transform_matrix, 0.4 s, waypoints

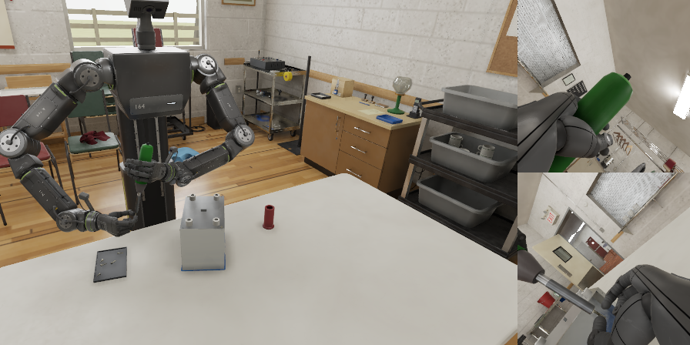R 389 -174 175, 0 100 2, 100 0 2, 4, tips 15 27 90, 15 51 92, 5 36 61, -8 34 53, -18 34 47. L 370 -173 356, -27 -90 35, -94 18 -28, 0, tips 14 -45 102, 17 -65 105, 3 -39 104, -10 -50 102, -23 -51 91. Base. Camera 1340 -369 791, -74 51 -44, 54 84 5
right matrix: -0.017 1.000 0.000 0.389 -0.019 -0.001 1.000 -0.174 1.000 0.017 0.019 0.175; gripper: 0.004; thumb: 0.015 0.027 0.090; index: 0.015 0.051 0.092; middle: 0.005 0.036 0.061; ring: -0.008 0.034 0.053; little: -0.018 0.034 0.047
left matrix: -0.192 -0.943 -0.272 0.370 0.404 0.177 -0.898 -0.173 0.895 -0.282 0.347 0.356; gripper: 0.000; thumb: 0.014 -0.045 0.102; index: 0.017 -0.065 0.105; middle: 0.003 -0.039 0.104; ring: -0.010 -0.050 0.102; little: -0.023 -0.051 0.091
base: 0.000 0.000 0.000

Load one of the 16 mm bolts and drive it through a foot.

right matrix: -0.018 1.000 -0.008 0.389 -0.012 0.008 1.000 -0.188 1.000 0.018 0.012 0.169; middle: 0.005 0.037 0.062; ring: -0.008 0.034 0.056; little: -0.018 0.033 0.049
left matrix: -0.194 -0.942 -0.272 0.370 0.400 0.178 -0.899 -0.172 0.896 -0.283 0.342 0.358; thumb: 0.013 -0.071 0.087; index: 0.017 -0.057 0.105; middle: 0.005 -0.026 0.098; little: -0.023 -0.050 0.091
